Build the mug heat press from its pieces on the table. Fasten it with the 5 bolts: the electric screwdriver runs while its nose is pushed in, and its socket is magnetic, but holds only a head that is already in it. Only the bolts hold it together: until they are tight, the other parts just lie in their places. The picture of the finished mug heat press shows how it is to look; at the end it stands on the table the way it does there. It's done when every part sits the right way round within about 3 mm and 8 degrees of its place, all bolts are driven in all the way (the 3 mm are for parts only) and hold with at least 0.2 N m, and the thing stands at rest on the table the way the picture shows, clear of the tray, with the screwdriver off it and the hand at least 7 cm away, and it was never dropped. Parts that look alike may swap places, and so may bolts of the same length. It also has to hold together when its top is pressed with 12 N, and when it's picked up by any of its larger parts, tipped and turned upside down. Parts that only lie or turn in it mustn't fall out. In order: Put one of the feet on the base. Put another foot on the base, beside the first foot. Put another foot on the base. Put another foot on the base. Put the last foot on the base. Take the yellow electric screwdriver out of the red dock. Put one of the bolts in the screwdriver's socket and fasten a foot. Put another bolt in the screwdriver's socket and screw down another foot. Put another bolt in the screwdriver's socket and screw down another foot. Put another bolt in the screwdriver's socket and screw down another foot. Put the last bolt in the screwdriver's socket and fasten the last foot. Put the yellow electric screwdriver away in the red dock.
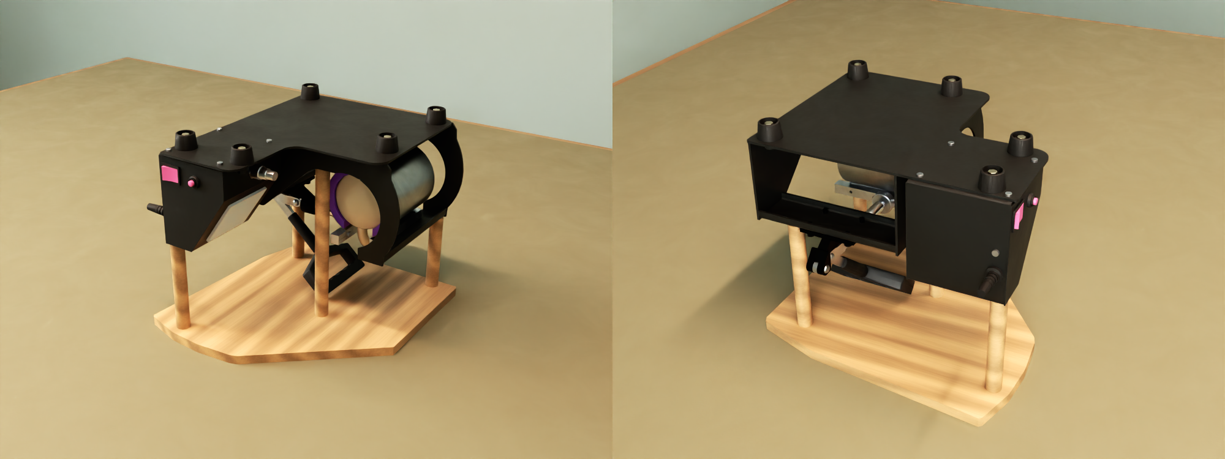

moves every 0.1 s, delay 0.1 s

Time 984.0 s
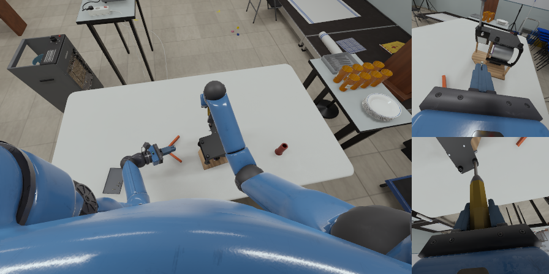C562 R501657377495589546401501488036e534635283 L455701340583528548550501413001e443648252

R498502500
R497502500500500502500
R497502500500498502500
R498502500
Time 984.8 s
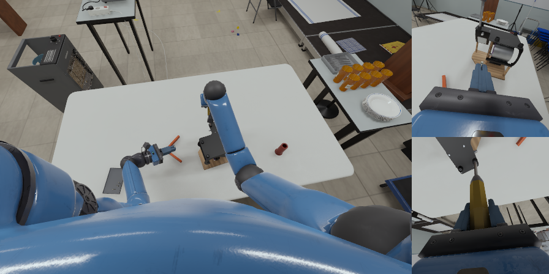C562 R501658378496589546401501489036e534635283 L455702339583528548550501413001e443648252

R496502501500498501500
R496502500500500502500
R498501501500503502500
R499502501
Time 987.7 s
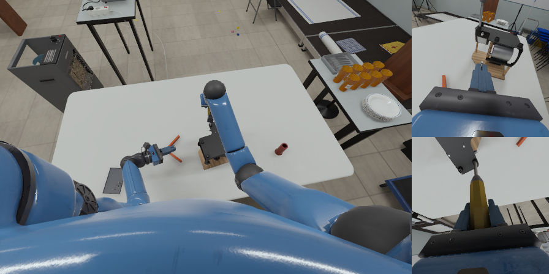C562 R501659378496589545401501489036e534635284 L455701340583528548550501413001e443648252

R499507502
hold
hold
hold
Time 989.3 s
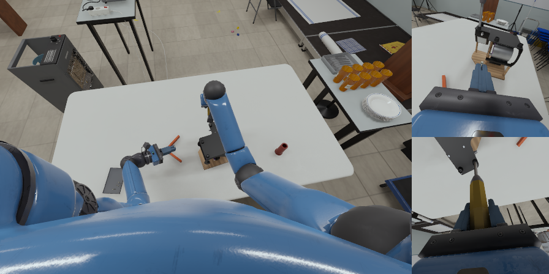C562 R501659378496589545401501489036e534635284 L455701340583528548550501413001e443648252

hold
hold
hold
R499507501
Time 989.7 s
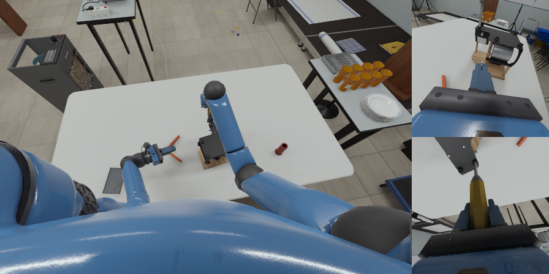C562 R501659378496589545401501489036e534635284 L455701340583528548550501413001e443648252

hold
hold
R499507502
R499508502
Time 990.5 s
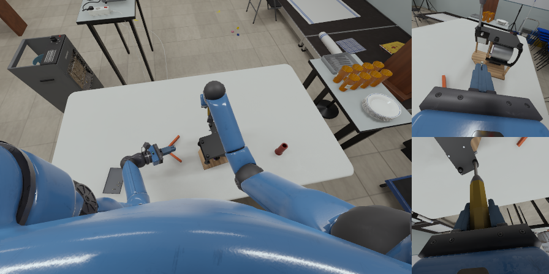C562 R501659379496589545401501489036e534635284 L455701340583528548550501413001e443648252

R499508501
hold
hold
hold
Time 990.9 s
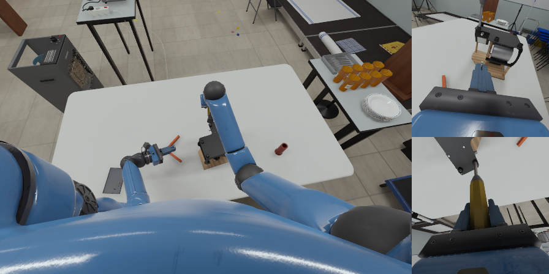C562 R501659379496589545401501489036e534635284 L455701340583528548550501413001e443648253

R499508502501500502500
hold
hold
hold
hold
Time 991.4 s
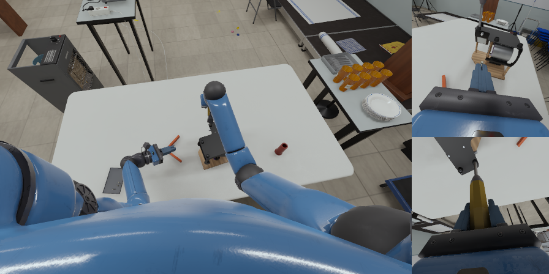C562 R501659379496589545401501489036e534635284 L455701340583528548550501413001e443648253

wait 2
R499507502
R498505502
R498503502
R498499502
R498495502
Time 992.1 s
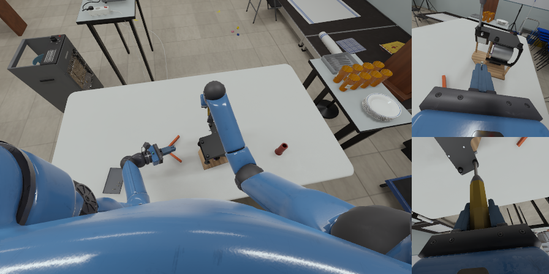C562 R501659378496589545401501489036e533635284 L455701340583528548550501413001e443648252

R498492502
R498487502
R498481501
R500486498
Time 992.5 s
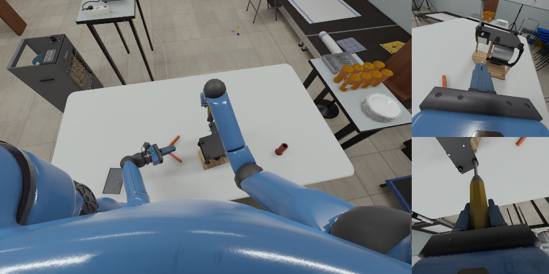C562 R500655378495589546401500489036e533634284 L455701339583528548550501413001e443648251

R500491498
hold
hold
hold
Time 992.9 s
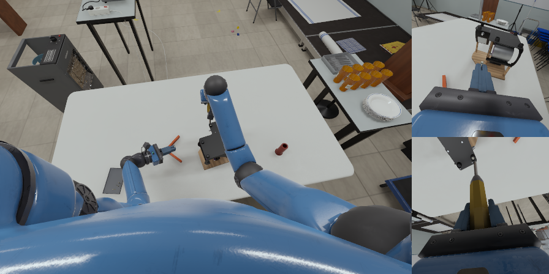C562 R501652378494589546401500489036e533634285 L455701339583528548550501413001e443648252

hold
hold
R500498499
hold
hold
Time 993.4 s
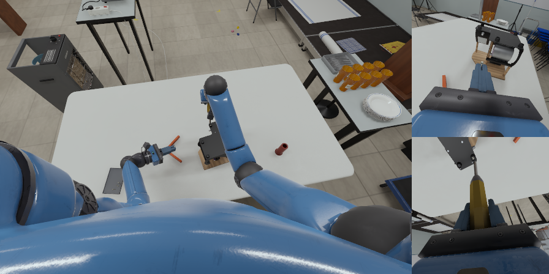C562 R501652378494589546401500489036e533634285 L455702339583528548550501413001e443648252

hold
hold
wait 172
R496498497500498500500
R491498494500496500500
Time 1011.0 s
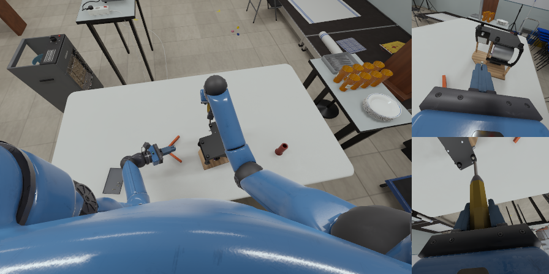C562 R500652378494589546401500488036e533634284 L455702339583528548550501413001e443648252

R484497488500492499500
R477495483499488499500
R469496479499483500500
R462497476499480500500
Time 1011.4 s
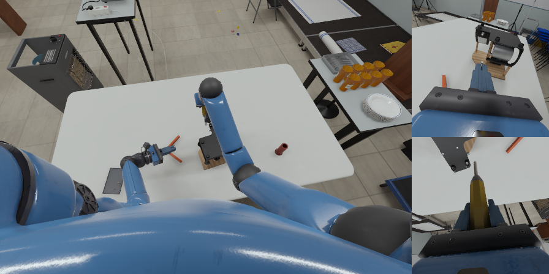C562 R490651371487589543405500470036e531635282 L455702339583528548550501413001e443648252

R459497472499478500500
R457496470499477500500
R457499470500477501500
R457501470500477501500
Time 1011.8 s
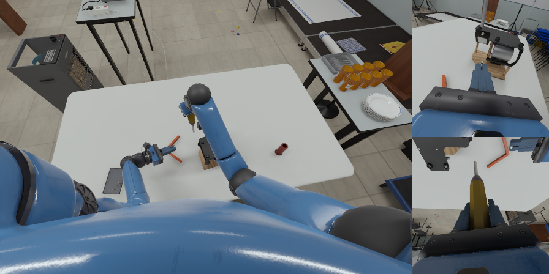C562 R472651359473589536420500440036e527636278 L455702339583528548550501413001e443648252

R458502470500477501500
R460502471500478501500
R466502475501482502500
R473500479501485502500
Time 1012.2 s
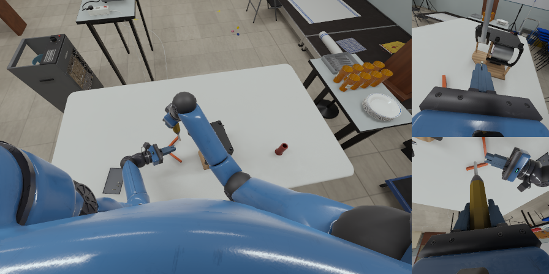C562 R455653346462589526443499418036e524636276 L455702339583528548550501413001e443648252

R482500485500489501500
R490500491500493500500
R496499496
R499498499
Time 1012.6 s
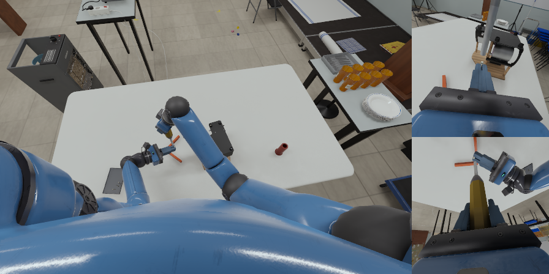C562 R449653342458588521453499412036e522635275 L455702339583528548550501413001e443648252

hold
hold
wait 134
L500498500
L499496500
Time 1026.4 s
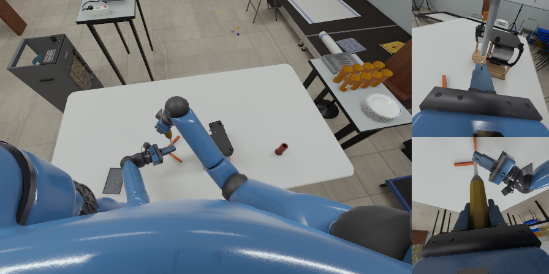C562 R449653342458588522453499412036e522635275 L455702339583528548550501413001e443648252

L498494499
L497493499
L497492500
L498492500
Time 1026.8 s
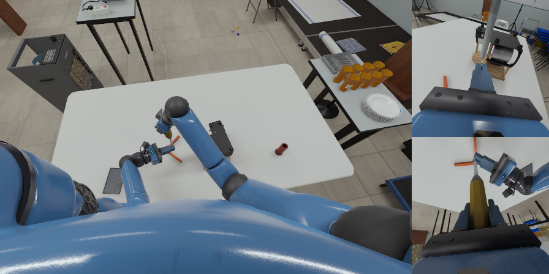C562 R449653342458588522453499412036e522635275 L454699339583528548550501413001e444648251

L498492499
L499494499
L500496500500501500500
L500497500500502500500
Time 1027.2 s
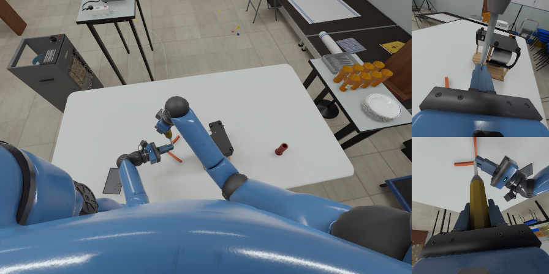C562 R449653342458588522453499412036e522635275 L453696339583528548550501413001e444648250

L500498499500503500500
L500499499500504500500
L500499500500504500500
L500499500500504500500
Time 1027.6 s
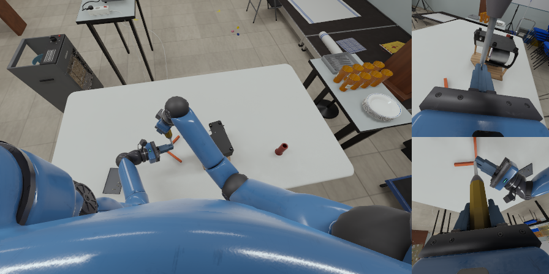C562 R449653342458588522453499412036e522635275 L453696339585528544545501411001e443647253

L500499500500504500500
L500499500500503500500
L500499499500503500500
hold
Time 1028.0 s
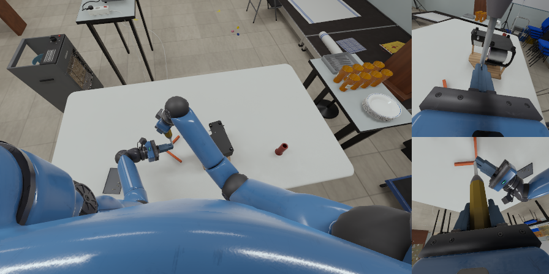C562 R449653342458588522453499412036e522635275 L453695339588528539541501409001e441647255

hold
hold
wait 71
L500500500500501500514
L500500500500501500512
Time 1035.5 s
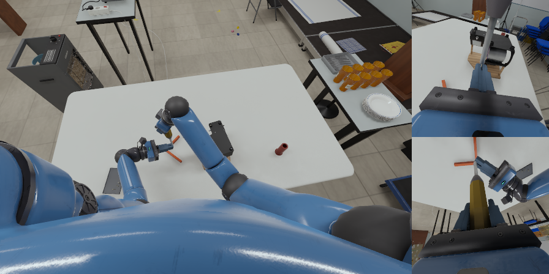C562 R449653342458588522453499412036e522635275 L453695339588528538540500408001e441647256

L500499500500500500500
hold
hold
L501500499
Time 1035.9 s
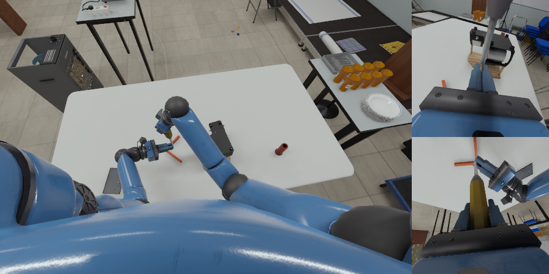C562 R449653342458588522453499412036e522635275 L453695339588528538539500408014e441647256

L500500499
R502496500 L497501498
R506494500500501500500 L493503497501501501500
R513492502500503501500 L489505494504503503500
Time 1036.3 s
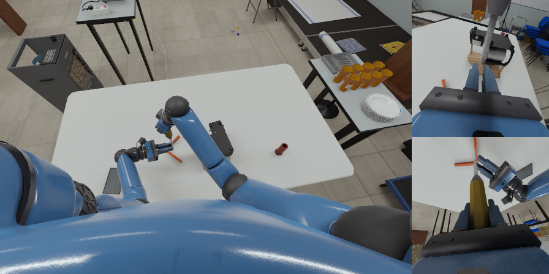C562 R450652342458588522452499412036e522635275 L451696339588528537539501408013e440647256

R522491503499505501500 L486506491508506506500
R532490504499507501500 L483508488512509509500
R539490505500510500500 L481509486515512511500
R544493507500511500500 L480509486519515514500
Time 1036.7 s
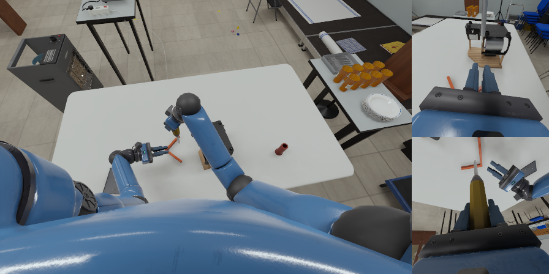C562 R463648344460588526443498418036e528638274 L444700334589533531525521406013e437647259

R546497508500511499500 L480509486521518516500
R545500508500511499500 L480510485522519515500
R540501506500510499500 L479510484522520515500
R530503505500508498500 L479509484522520514500
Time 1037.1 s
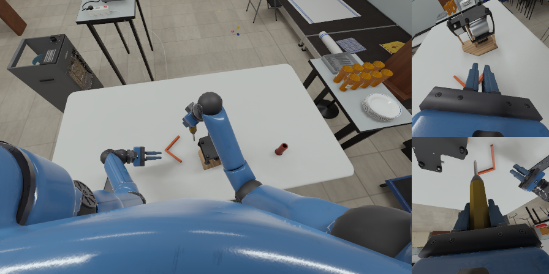C562 R482648348465588532431498428036e535641271 L435704327587546519490553416013e434646261

R521503504500505498500 L477509485521521514500
R512504502500503499500 L477510485521522514500
R505503501 L476510485521522513500
L476509485521523512500
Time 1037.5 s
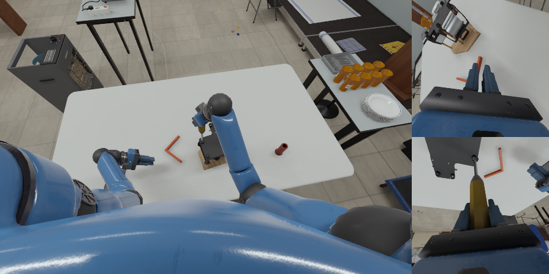C562 R488650349468589534427499432036e538642270 L425708320580559509454570445013e431645263

L476508485521524512500
L476509485520525512500
L475510484520526512503
L474510484520527512500
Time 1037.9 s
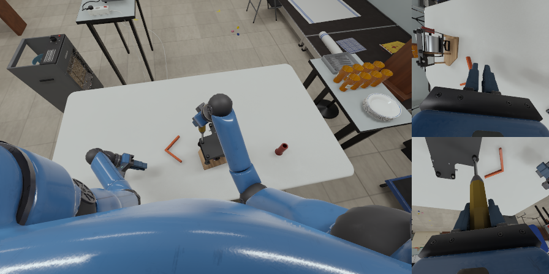C562 R488650349468589534427499432036e538642270 L414712313569572500428569490013e430645263

L475510485519528511500
L475510485518528510496
L474509485517528510500
L473509485517529510500
